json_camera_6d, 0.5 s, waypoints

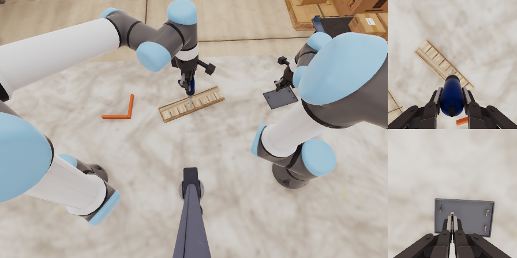R 404 -192 930, -8 36 93, 93 -30 19, 2. L -17 -181 763, 5 42 91, -35 86 -38, 36. Camera 841, 0 -41 -91
{"right": {"position": [0.404, -0.192, 0.930], "rotation": [-0.350, -0.884, 0.310, 0.934, -0.302, 0.194], "gripper": 0.002}, "left": {"position": [-0.017, -0.181, 0.763], "rotation": [0.937, 0.296, -0.184, -0.346, 0.857, -0.381], "gripper": 0.036}}

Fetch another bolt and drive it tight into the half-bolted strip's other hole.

{"right": {"position": [0.324, -0.183, 0.909], "rotation": [-0.580, -0.813, 0.047, 0.757, -0.516, 0.401], "gripper": 0.000}, "left": {"position": [-0.017, -0.179, 0.766], "rotation": [0.937, 0.299, -0.180, -0.346, 0.860, -0.376], "gripper": 0.026}}
